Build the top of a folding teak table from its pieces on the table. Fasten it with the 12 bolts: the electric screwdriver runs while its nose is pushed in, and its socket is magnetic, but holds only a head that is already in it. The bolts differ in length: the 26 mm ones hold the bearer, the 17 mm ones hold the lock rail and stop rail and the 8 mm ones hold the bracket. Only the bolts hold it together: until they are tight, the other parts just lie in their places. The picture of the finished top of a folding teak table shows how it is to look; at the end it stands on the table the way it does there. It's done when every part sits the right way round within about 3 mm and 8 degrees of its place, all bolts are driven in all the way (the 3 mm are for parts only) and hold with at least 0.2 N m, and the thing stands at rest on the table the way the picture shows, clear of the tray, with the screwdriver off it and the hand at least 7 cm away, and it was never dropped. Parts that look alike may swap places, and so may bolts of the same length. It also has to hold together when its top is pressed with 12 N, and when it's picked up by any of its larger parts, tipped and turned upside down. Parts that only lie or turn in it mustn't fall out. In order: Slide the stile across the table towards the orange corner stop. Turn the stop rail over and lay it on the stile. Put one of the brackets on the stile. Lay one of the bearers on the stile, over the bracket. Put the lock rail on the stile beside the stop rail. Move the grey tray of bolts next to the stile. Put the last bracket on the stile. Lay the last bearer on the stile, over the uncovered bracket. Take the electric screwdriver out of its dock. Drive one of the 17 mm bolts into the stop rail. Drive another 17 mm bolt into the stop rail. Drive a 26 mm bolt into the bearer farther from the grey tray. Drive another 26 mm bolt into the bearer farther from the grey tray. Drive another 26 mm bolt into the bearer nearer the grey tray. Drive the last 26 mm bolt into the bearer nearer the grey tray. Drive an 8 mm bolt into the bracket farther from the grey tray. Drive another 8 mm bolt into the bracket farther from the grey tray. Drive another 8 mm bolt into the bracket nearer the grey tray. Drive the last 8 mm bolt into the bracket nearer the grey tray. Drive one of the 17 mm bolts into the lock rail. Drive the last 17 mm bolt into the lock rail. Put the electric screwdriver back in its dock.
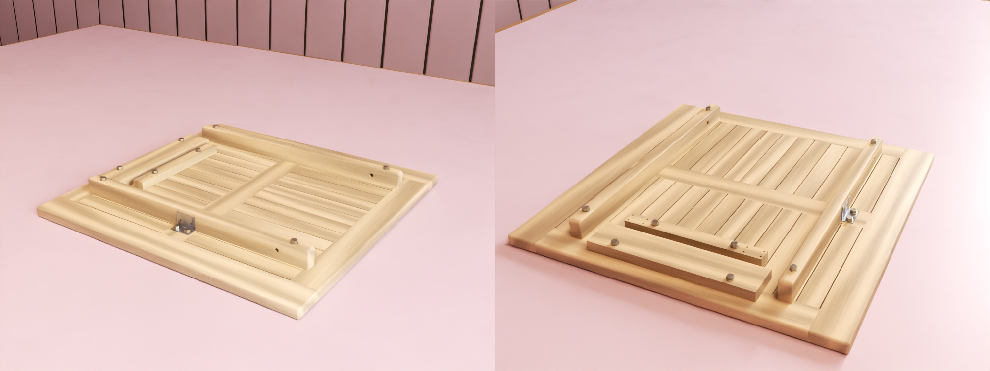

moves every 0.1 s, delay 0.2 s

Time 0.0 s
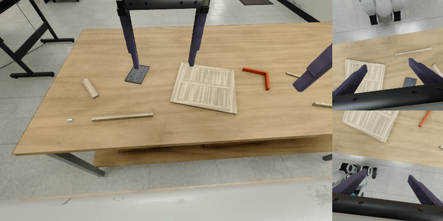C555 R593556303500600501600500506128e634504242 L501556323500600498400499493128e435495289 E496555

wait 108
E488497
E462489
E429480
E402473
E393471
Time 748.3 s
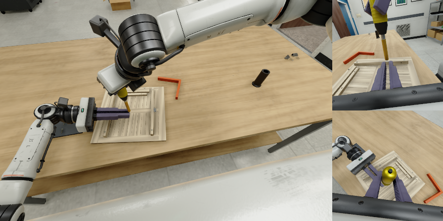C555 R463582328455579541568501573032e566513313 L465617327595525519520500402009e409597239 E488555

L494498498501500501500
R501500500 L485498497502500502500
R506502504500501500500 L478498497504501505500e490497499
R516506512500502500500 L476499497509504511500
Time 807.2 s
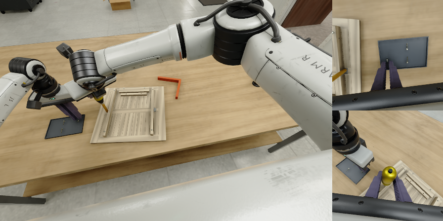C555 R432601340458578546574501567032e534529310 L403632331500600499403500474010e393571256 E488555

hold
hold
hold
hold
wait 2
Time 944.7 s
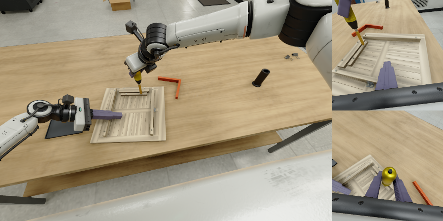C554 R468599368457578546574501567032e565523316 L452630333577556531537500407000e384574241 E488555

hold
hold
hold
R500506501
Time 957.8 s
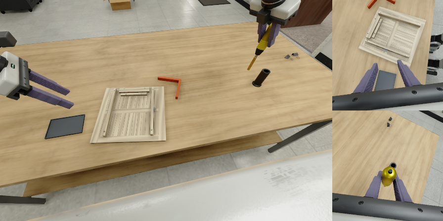C555 R607575388548585521547495412032e602516303 L417594326537590522553499415060e373545240 E488555

R540499503506513494500
R523505501504508496500
R508511500
R501510500
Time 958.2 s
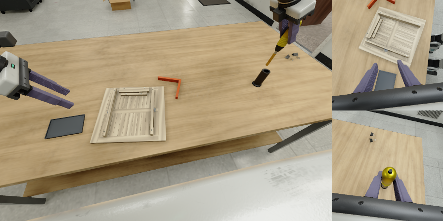C555 R629574390560579515523500403032e599519306 L417594326537590522553499415060e373545240 E488555

R500506499500500500500
hold
hold
hold
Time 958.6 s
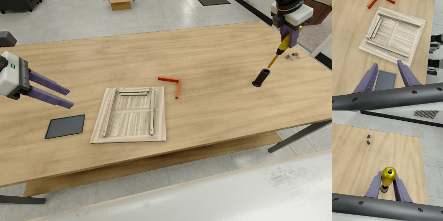C555 R631578390562577514521501402032e599521306 L417594326537590522553499415060e373545240 E488555

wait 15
R500500500
R500504500
R500510500
R501517499
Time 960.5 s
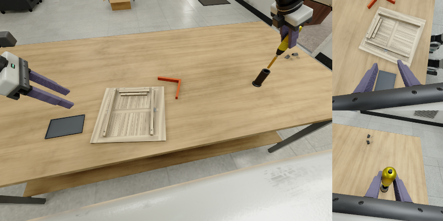C555 R631578390562578514521501402032e599521306 L417594326537590522553499415060e373545240 E488555

R502523498
R502526499
R501527500
R500527501
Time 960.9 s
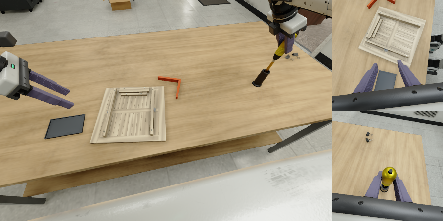C555 R631585390562577514521501402032e600524306 L417594326537590522553499415060e373545240 E488555

R499526502
R499520501
R498514500
R499509500
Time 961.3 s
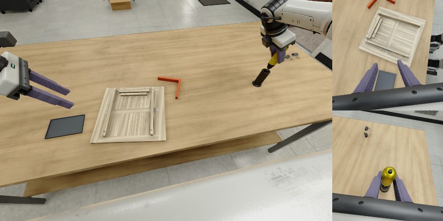C555 R632597390562577514521501402032e598530307 L417594326537590522553499415060e373545240 E488555

R499507500500500500526
R500503500
hold
R500501501
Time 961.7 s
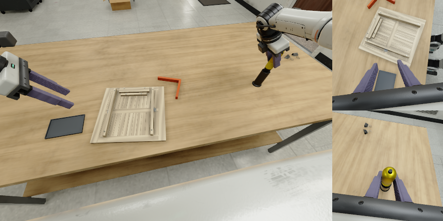C554 R631603390562578514521501402032e597533308 L417594326537590522553499415060e373545240 E488555

hold
hold
R499498499
R495491498
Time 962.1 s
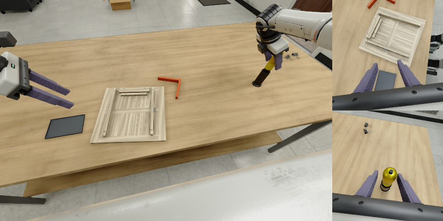C555 R631603390562578514521501402058e597533308 L417594326537590522553499415060e373545240 E488555

R489482497e502486499
R479472496 Le500498500
R472466496
R475470496
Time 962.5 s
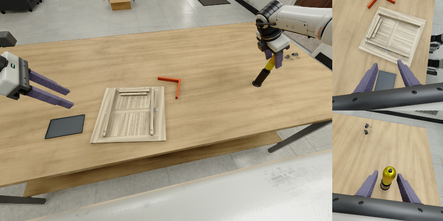C554 R629599390562577514521501402058e598529307 L417593326537590522553499415060e373545240 E488555

R482480495
R491489497
hold
hold
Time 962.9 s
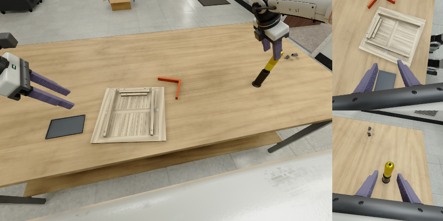C554 R619587388562577514521501402058e598522307 L417594326537590522553499415060e373545240 E488555

hold
hold
hold
hold
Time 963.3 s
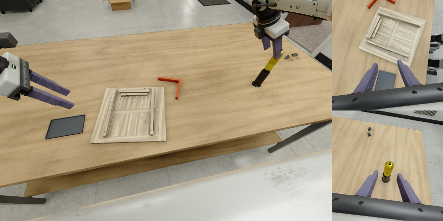C555 R618586388562577514521501402058e598522307 L417594326537590522553499415060e373545240 E488555

hold
hold
hold
hold
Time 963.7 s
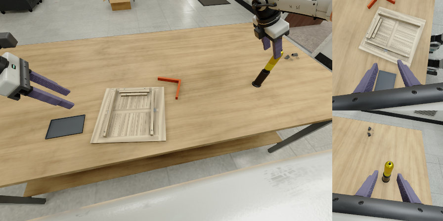C555 R618586388562577514521501402058e598522307 L417594326537590522553499415060e373545240 E488555

done
